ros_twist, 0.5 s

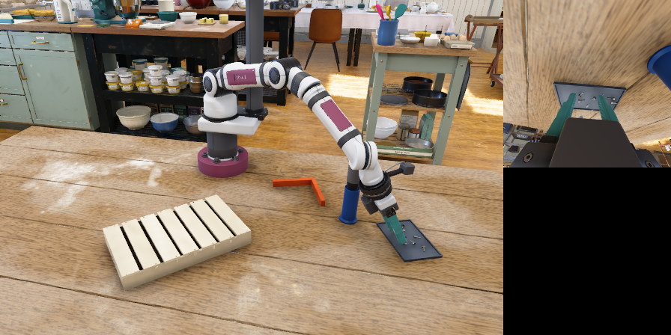R 297 530 794, -16 44 -88, -93 -36 -1, 43. Camera 1113 360 1376, -86 -20 -47, -23 97 0

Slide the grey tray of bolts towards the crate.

twist: {linear: {x: -0.007, y: -0.002, z: -0.028}, angular: {x: -0.02, y: 0.00, z: 0.01}}
gripper: {position: 0.043}
